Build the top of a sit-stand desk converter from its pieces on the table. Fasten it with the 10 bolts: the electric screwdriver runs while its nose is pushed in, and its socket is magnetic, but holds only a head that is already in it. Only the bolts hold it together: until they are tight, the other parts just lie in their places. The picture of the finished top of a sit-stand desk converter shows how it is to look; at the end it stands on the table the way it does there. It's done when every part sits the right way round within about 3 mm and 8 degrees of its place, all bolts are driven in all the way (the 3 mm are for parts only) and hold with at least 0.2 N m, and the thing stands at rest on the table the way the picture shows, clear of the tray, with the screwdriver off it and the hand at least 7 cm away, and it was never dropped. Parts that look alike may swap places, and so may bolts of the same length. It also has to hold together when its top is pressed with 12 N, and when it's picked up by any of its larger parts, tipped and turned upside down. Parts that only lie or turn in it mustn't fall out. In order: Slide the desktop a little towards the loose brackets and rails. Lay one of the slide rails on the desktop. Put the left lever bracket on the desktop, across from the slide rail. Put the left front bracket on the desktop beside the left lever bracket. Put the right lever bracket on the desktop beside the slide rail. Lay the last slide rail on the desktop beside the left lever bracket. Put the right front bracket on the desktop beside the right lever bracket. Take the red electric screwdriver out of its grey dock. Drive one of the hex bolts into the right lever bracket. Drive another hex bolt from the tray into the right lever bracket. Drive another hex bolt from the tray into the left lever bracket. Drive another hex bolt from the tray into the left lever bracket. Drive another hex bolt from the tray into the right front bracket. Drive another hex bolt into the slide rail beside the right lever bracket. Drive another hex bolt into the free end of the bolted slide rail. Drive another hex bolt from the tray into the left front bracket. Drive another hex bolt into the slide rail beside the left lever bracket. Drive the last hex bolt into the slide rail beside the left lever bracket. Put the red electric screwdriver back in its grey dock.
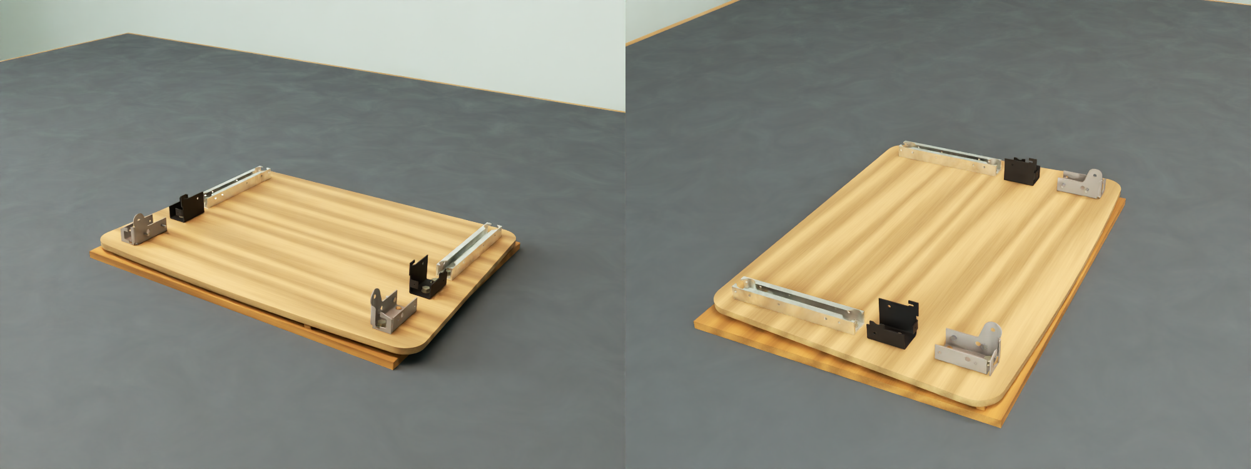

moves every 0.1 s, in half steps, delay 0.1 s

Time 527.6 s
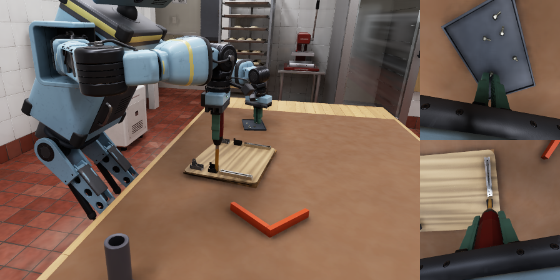C520 R507576460500600499477499403031e447524413 L558606596506600507422500562005e499548645

L500502500
hold
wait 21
R500500500
R500502500
hold
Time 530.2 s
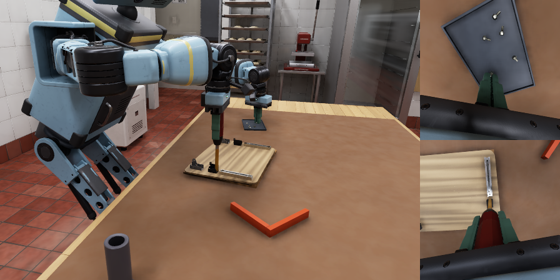C520 R507576460500600499477499403031e447524413 L558606596505600507421500562001e499548645

R500500500
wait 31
L500500500
R500502500 L500496500
R500504500 L500488500
R500508500 L501472498
R500510500 L497462489497498501500e505480503
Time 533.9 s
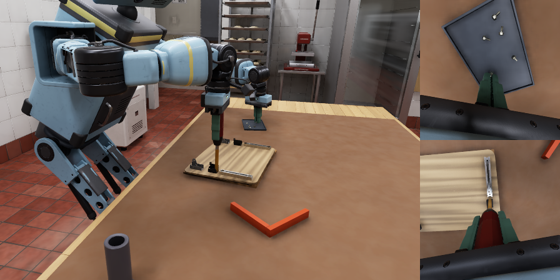C520 R507576460500600499477499403031e447524413 L557604596505600507422500562001e499547645

R500512500 L488458469493494500500
L476462450488490500500
R500510500 L466474430483484501500
L460486417479480504500
L456492407476478504500
